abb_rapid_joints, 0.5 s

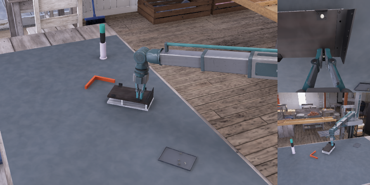R joints 49 82 185 185 4 -82 -98, 598 -612 68, 6 4 -100, -74 67 -1, 6. Torso joints 680. Base. Camera 1311 812 1097, -38 -76 -54, -90 43 2
MoveAbsJ [49.2,82.0,185.1,184.8,3.9,-82.2,-97.7], vmax, fine, tool0;
g_MoveTo 6.1;
Set_torso [680.0];
Set_base [0.0,0.0,0.0];

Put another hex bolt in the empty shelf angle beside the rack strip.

MoveAbsJ [48.8,81.9,184.7,184.4,3.8,-82.2,-97.3], vmax, fine, tool0;
g_MoveTo 5.0;
Set_base [0.0,-0.2,0.0];
